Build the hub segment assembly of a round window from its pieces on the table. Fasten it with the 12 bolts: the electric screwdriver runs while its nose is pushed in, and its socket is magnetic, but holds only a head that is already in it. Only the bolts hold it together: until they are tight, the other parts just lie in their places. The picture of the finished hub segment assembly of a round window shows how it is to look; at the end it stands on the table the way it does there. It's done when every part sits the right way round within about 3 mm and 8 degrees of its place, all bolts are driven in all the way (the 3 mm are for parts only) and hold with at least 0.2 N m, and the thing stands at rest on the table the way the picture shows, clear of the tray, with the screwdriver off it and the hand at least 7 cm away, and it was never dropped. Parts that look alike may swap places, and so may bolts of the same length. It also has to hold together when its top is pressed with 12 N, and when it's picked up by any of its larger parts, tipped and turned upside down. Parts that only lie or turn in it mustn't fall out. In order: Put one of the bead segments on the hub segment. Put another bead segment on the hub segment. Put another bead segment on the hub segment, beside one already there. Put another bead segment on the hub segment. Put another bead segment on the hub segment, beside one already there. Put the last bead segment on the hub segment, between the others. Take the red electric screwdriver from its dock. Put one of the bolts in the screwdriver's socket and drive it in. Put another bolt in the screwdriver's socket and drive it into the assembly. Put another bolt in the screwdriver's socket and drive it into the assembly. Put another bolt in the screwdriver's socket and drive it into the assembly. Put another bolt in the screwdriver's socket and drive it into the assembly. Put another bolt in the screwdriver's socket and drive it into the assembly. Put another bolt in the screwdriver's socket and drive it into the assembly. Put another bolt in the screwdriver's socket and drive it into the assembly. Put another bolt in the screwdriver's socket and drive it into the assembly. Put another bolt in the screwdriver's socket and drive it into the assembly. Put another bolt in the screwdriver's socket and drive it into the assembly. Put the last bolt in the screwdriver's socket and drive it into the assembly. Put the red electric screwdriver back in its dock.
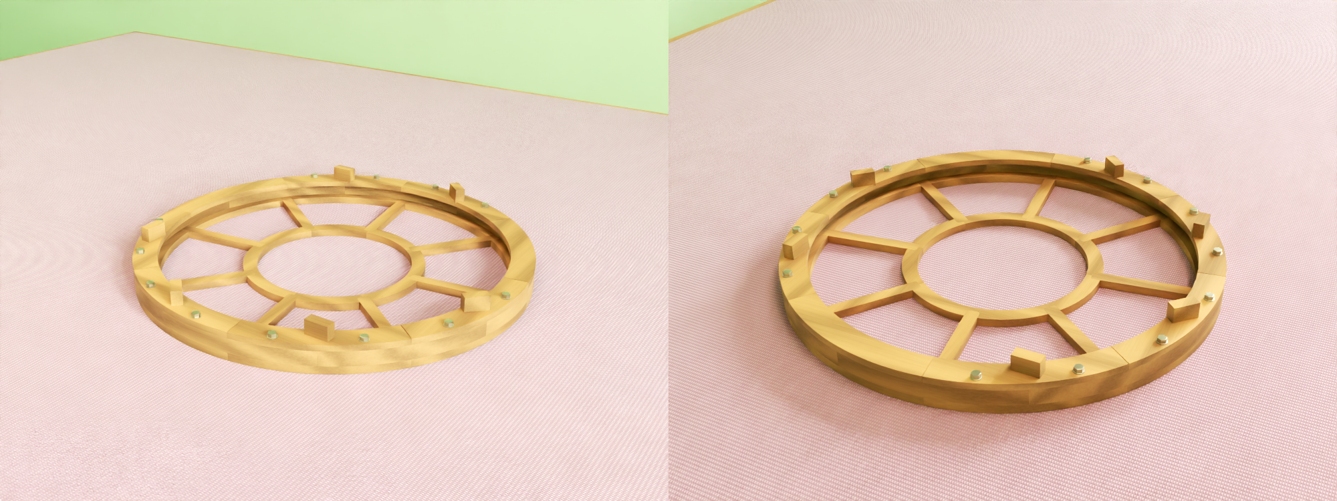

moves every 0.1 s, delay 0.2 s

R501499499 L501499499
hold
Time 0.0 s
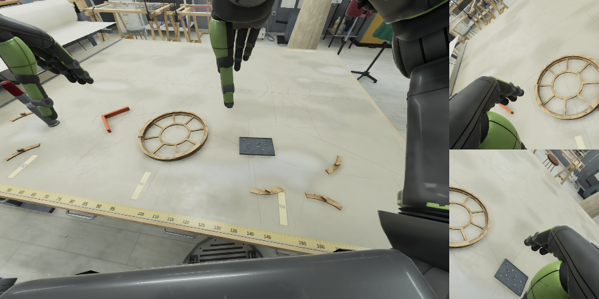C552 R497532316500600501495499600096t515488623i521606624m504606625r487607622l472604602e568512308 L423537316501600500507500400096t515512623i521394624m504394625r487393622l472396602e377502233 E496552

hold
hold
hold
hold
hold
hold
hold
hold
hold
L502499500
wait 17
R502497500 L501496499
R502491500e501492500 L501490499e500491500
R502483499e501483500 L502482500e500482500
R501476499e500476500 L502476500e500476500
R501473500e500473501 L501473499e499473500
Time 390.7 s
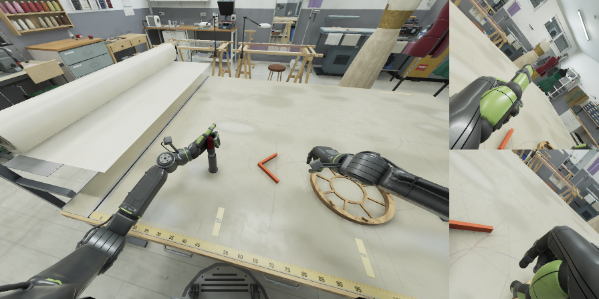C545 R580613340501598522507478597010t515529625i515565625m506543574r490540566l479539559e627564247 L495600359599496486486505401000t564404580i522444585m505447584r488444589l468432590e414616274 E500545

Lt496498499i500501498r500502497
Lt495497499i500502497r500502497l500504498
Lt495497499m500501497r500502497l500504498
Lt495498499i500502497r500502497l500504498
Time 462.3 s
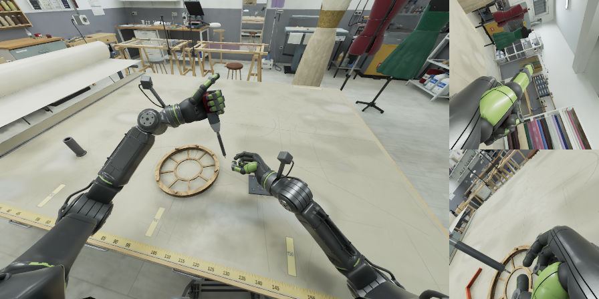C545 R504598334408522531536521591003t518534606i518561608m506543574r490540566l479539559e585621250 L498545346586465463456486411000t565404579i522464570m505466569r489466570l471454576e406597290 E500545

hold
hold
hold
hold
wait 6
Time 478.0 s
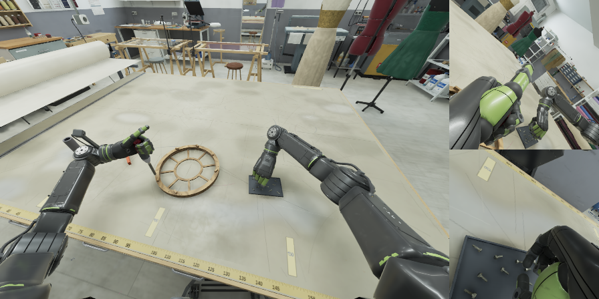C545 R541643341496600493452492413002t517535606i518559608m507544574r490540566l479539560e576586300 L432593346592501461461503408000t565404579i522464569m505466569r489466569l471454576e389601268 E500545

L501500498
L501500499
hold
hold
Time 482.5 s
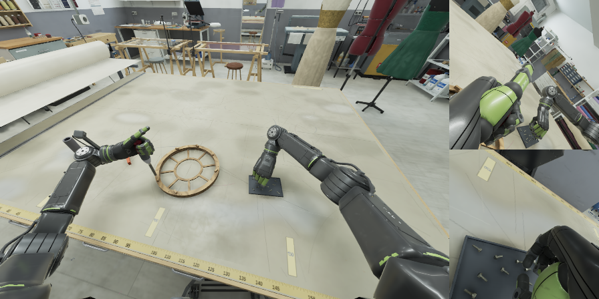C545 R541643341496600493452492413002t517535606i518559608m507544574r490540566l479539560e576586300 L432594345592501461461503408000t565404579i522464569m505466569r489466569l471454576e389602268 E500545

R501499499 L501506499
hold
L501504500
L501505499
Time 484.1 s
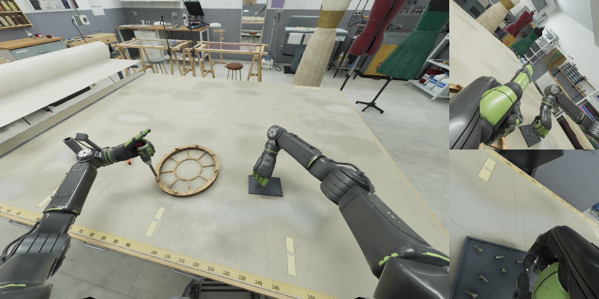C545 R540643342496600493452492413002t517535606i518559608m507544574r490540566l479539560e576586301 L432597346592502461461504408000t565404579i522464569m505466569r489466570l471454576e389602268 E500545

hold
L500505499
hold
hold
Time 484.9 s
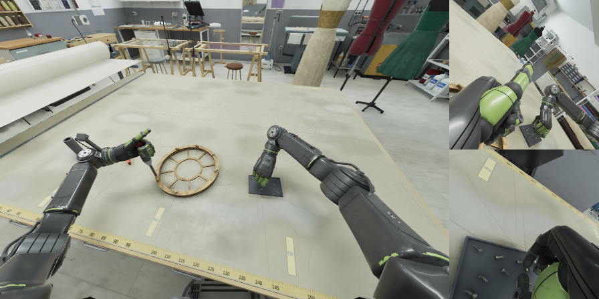C545 R540642342496600493452492413002t517535606i518559608m507544574r490540566l479539560e576586301 L432597346592502461461504408000t565404579i522464569m505466569r489466570l471454576e389602268 E500545

hold
L500505499
hold
hold
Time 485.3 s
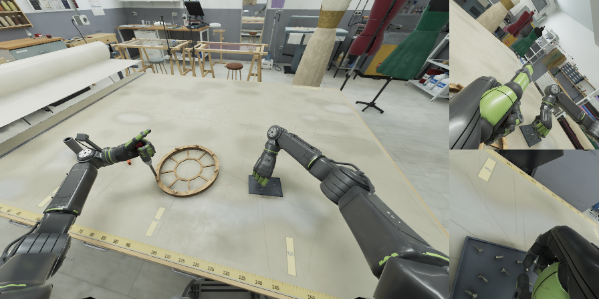C545 R540642342496600493452492413002t517535606i518559608m507544574r490540566l479539560e576586301 L432597346592502461461504408000t565404579i522464569m505466569r489466570l471454576e389602268 E500545

L500505499
hold
L501505499
hold
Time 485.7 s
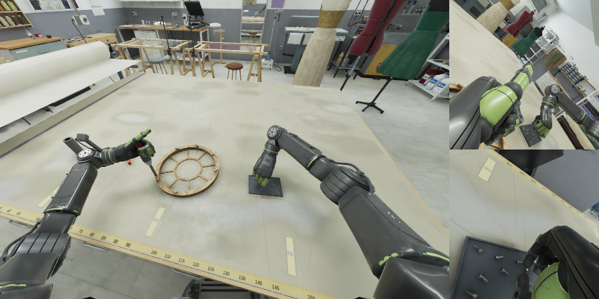C545 R540642342496600493452492413002t517535606i518559608m507544574r490540566l479539560e576586301 L432597346592502461461504408000t565404579i522464569m505466569r489466570l471454576e389602268 E500545

hold
L500505499
hold
hold
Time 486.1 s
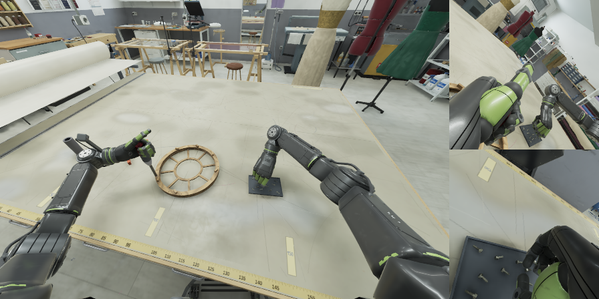C545 R540642342496600493452492413002t517535606i518559608m507544574r490540566l479539560e576586301 L432598346592502461461504408000t565404579i522464569m505466569r489466570l471454576e389602268 E500545

L501505499
hold
Lm500497493
L500506499i500498494
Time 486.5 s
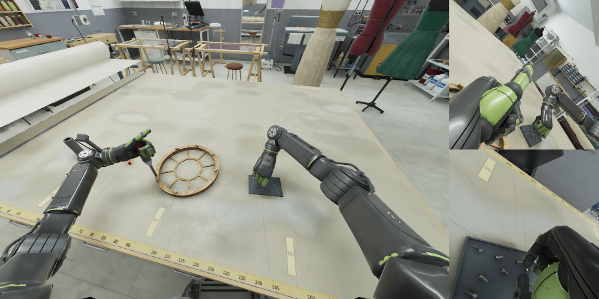C545 R540642342496600493452492413002t517535606i518559608m507544574r490540566l479539560e576586301 L432598346592502462462504408000t565405579i522464570m505466570r489466570l471454576e389603268 E500545

hold
hold
hold
hold
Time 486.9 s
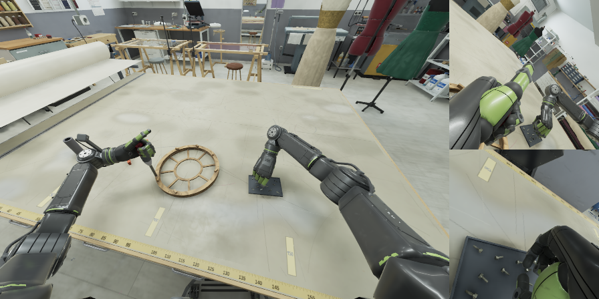C545 R540642342496600493452492413002t517535606i518559608m507544574r490540566l479539560e576586301 L432598346592502461461504408000t565405579i522464569m505466569r489466570l471454576e389602269 E500545

Le544530513
hold
hold
hold
hold
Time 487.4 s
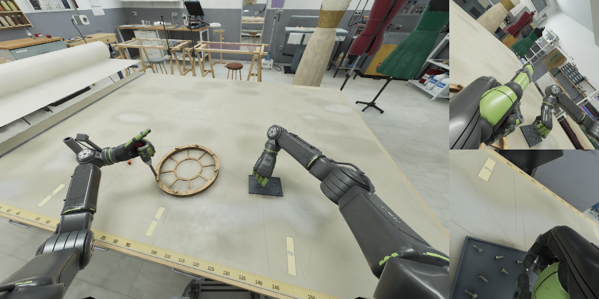C545 R540642342496600493452492413002t517535606i518559608m507544574r490540566l479539560e576586301 L432597346592502462462504408000t565405579i522465569m505466569r489467570l471454576e399609271 E500545

hold
hold
hold
hold
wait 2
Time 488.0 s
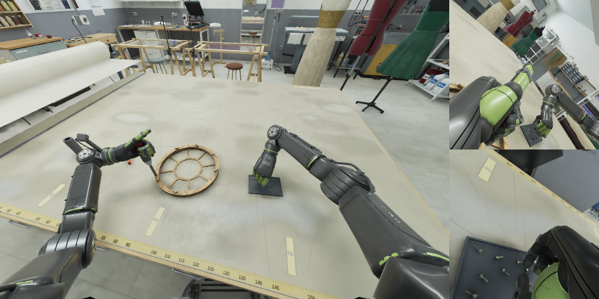C545 R540642342496600493452492413002t517535606i518559608m507544574r490540566l479539560e576586301 L432597346592503461461504408000t565405579i522465569m505466569r489467570l471454576e400609272 E500545

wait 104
L500505499
R503504498 L500504499
R506510497 L500502499
R507512496501499499500 L500501499
R506510496 L501499498
R503507497 L501498498
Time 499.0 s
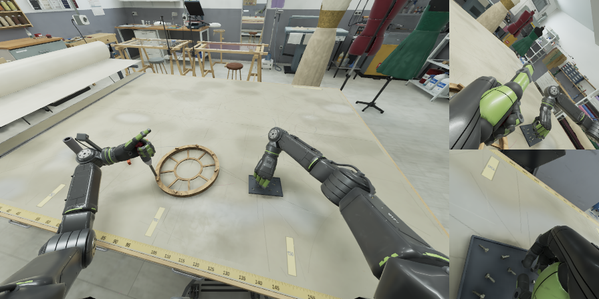C545 R542645341496600493452492413002t517535606i518559608m507544574r490540566l479539560e576586300 L432597346592502461461503408000t565405579i522465569m505466569r489467570l471454576e400609272 E500545

R501504498 L500498499
R501502498
R501501498 L501499498
R501501499
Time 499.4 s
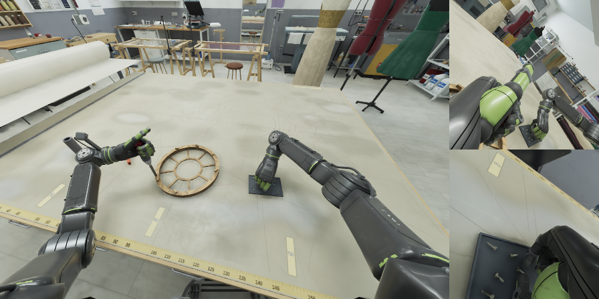C545 R543648340497600493452493412002t517535606i518559608m507544574r490540566l479539560e577588299 L432596346592502461461503408000t565405579i522465569m505466569r489467570l471454576e400609271 E500545

R500502499
R500502499
R500503499t500500501
hold
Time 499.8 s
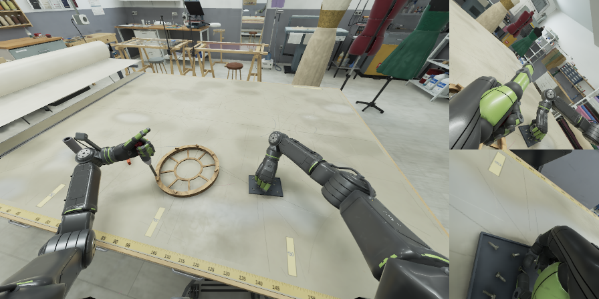C545 R544649340497600493452493412001t517535605i518559608m507544574r490540566l479539560e577588299 L432596346592501461461503408000t565405579i522465569m505466569r489467569l471454576e400609271 E500545

Ri500501501
Rt500500501i500499500
Rt500503500i500497499m500500498r500500498l500500499
Rt501505498i501495497m500500497r500500497l500500497
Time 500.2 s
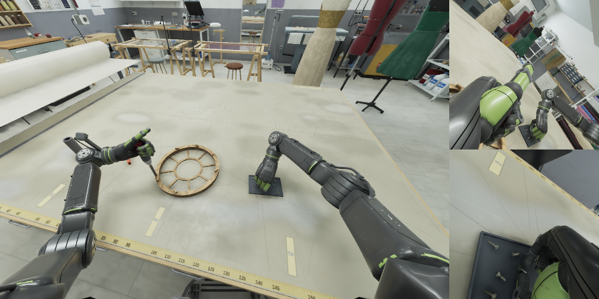C545 R544649340497600494452493412001t518536605i518559607m507544574r490540566l479539560e577588299 L432596346592502461461504408000t565405579i522465569m505466569r489467569l471454576e400609271 E500545

Rt501506498i501494498m500500497l501500497
Rm500500497r500500497
Rm500500497r500500497l501501498
Rm500500497l500500498
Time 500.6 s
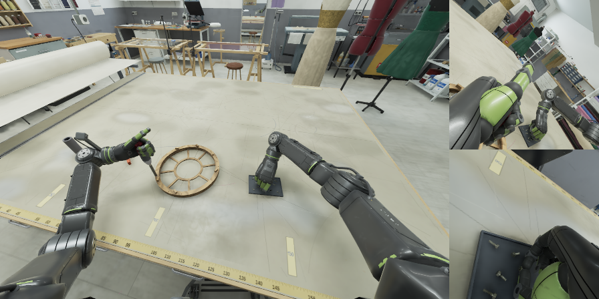C545 R544650340497600493453493412000t518540603i519554605m507544571r490540563l479539557e577588299 L432596346592502461461503408000t565405579i522465569m505466569r489467569l471454576e400609271 E500545

Rt500503499i501497499m500500497r500500497l500500498
Rt500504499m500500497l500500498
R501500498i500496499m500500497r500501497l500500498
Ri500496499m500500497l500501498
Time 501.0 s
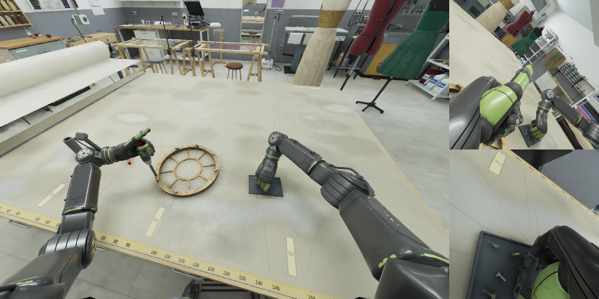C545 R543649340497600493453493412000t518540604i520554606m507544567r490540560l479539555e577588299 L432596346592502461461503408000t565405579i522465569m505466569r489467569l471454576e400609271 E500545

R501499499m500500497r500501498l500501498
R501498499t500501500i500498499m500501498r500501499
Rm500500501l500501500
R500498498i500498499m500500503r499501501l500500501
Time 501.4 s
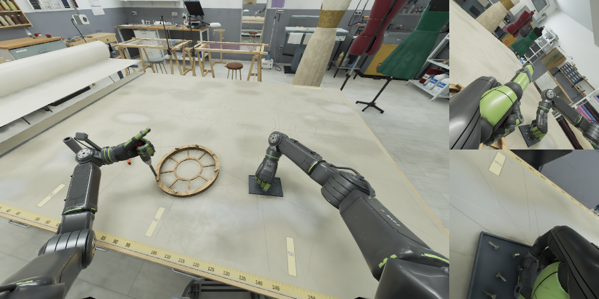C545 R544649340497600493453493412000t518541604i519554606m507544564r490541558l479541552e577588299 L432596346592502461461503408000t565405579i522465569m505466569r489467569l471454576e400609271 E500545

R500497499t500502500r499500502l500500502
R501494499
R501490499t500503499i500497499r500500501
R501488499i501496498r500501500
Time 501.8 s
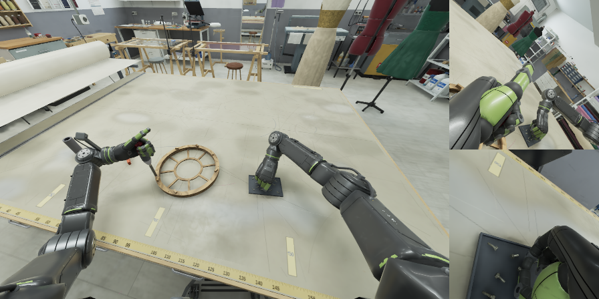C545 R543648340497600493453493412000t518541605i519554607m507544566r490541559l478541553e577588299 L432596346592502461461503408000t565405579i522465569m505466569r489467569l471454576e400609271 E500545

R500487499t501504498i501495498m500500499r500501499l500500499
R500489499t501505498m500500498r500501498l500500498
R500494499i501495497m500501498r500501498l500501498
Rt501506497i501494497m500501498r500501498
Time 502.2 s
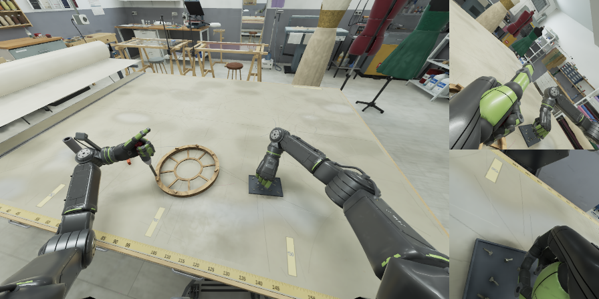C545 R543644340497600494453493412000t518541605i519553607m507544566r490542559l478541553e579587298 L432596346592502461461503408000t565405579i522465569m505466569r489467569l471454576e400609271 E500545

Rl500501499
Rr500500499
Rm500500499
Rr500500499
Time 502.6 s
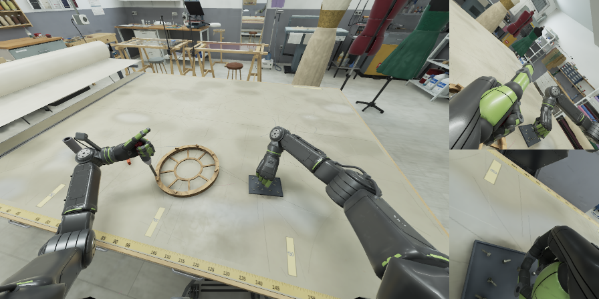C545 R543643340497600493452493412000t518541606i519553607m507545563r490543557l478542551e579587299 L432596346592502461461503408000t565405579i522465569m505466569r489467569l471454576e400609271 E500545

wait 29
R500498499500501500500 L504500499499500502500
R498496499499505498500 L515503499499500508500
R496495498498511495500 L525506499500499514500
R494492498498516493500 L528509499500499517500
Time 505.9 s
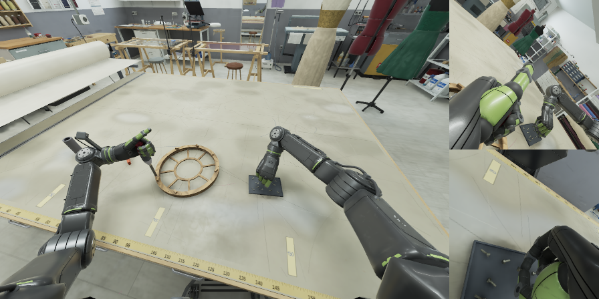C545 R543643340497600493451493413000t518541606i519553607m507545563r490543556l478542551e579587299 L433597346592504461461502408000t565405579i522465569m505466569r489467569l471454576e400609271 E500545

R492490499497520492500 L528510499499500517500
R491490499495521492500e502496501 L526511500499500516500
R491490499495521492500 L524513500500499516500
R492490499494521493500 L524515499500499517500
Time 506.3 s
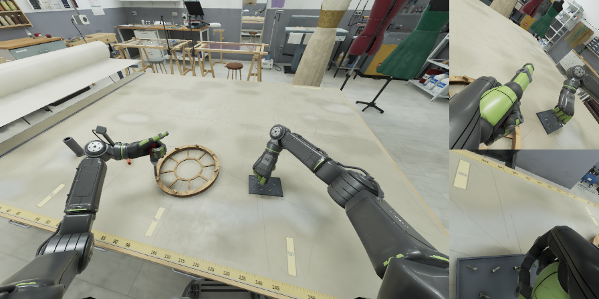C545 R540639340506599488430495429000t518541606i519553607m507545563r490543556l478542551e580587298 L445602346588528461461492408000t565405579i522465569m505466569r489467569l471454576e399610270 E500545

R492490498494521493500 L521512498500500514500
R492490499493521493500 L515500498500500508500
R492490499492521494500 L513485499500499501500
R493490498492521495500 L516473500499499497500
